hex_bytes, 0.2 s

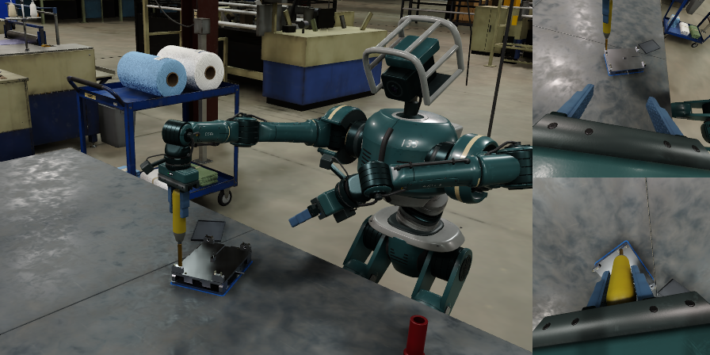R -208 594 1355, 0 100 0, -72 0 69, 34. L 115 520 1183, -57 63 53, 69 0 73, 90. Base. Camera 816, 1 34 94, 100 -3 0

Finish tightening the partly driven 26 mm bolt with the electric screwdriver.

7F680480B800800800FFA8008008008008008002E9800800800
